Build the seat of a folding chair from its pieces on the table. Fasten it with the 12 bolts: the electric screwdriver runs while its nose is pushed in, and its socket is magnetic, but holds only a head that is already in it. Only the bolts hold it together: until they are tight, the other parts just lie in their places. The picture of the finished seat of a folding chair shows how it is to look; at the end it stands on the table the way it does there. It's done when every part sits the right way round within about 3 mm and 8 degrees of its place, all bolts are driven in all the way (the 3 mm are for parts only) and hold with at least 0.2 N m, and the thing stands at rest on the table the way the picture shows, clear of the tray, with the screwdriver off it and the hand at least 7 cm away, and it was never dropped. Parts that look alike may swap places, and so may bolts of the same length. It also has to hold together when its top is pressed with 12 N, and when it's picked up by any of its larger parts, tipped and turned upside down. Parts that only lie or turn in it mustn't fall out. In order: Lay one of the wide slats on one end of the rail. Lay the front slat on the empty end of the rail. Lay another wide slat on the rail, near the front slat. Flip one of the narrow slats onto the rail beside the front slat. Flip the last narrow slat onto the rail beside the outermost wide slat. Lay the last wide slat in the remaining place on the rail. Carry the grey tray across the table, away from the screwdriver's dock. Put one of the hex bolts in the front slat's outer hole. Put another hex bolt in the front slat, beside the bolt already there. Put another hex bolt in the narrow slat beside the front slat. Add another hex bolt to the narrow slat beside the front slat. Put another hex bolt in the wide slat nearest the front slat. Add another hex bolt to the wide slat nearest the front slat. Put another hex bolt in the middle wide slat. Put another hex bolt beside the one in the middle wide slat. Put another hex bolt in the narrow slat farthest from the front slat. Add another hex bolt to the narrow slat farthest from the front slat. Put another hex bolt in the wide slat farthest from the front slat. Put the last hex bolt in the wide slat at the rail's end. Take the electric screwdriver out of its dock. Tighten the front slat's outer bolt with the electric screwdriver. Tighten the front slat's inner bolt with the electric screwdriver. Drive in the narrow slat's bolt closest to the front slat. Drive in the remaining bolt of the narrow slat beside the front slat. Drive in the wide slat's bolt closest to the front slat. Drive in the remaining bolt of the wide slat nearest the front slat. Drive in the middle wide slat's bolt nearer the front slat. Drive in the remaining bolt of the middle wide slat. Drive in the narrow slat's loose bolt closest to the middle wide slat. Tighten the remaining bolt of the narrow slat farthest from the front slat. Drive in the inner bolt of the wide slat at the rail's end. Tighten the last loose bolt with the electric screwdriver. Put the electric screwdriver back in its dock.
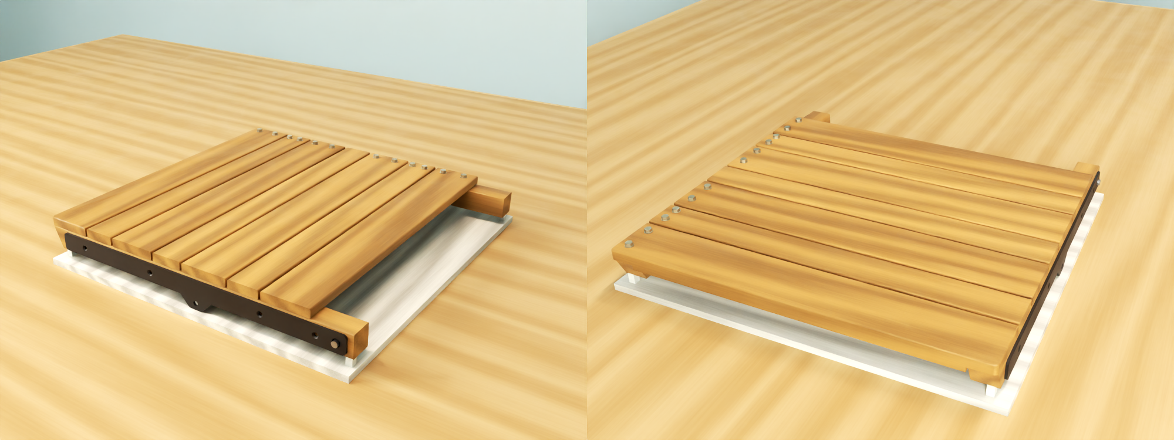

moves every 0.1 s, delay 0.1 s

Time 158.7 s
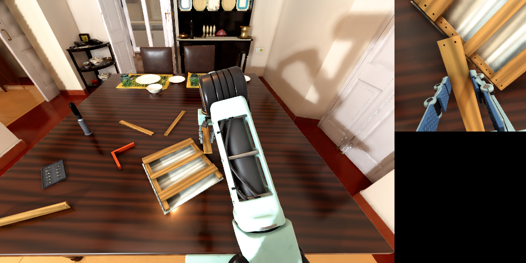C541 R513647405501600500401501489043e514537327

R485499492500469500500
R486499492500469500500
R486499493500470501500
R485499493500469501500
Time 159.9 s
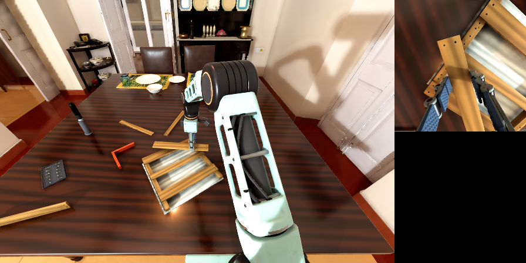C541 R492647394501600500503500400043e516531322

R486499493500471501500
R487500494500473500500
R490502495500479500500
R492506495500485500500
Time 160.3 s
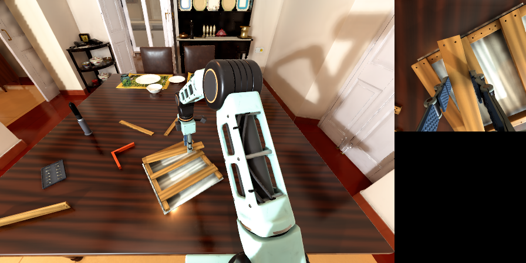C541 R486646391501600501543500410043e517531322

R496512498500491501500
R498515499
R501510500
R500503500500500500500
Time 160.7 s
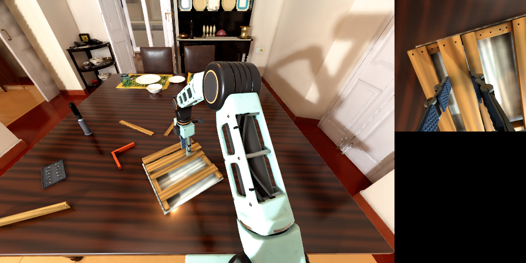C541 R485651390500600500553500415043e517533324

hold
R500500500
hold
hold
hold
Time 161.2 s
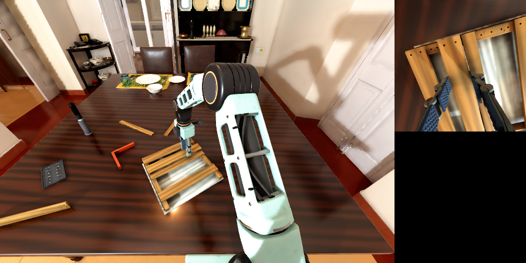C541 R485652390500600501553500415043e517533324

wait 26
R500501500
R500502500500499500500
R500503500
R500504500
R500504500
